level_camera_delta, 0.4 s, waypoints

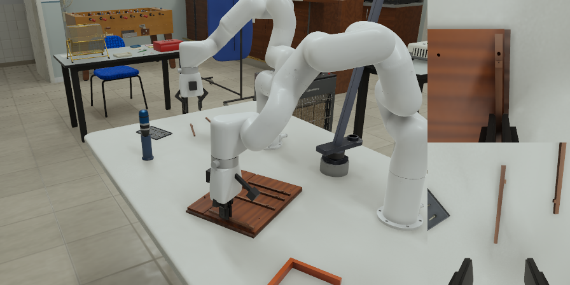R -110 558 1761, 3 100 -7, 96 -2 26, 56. L 17 638 1019, 0 100 0, -59 0 -81, 6. Camera 688, -1 39 92, 100 3 0

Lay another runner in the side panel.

R496560538508509504500 L501501500500500500494
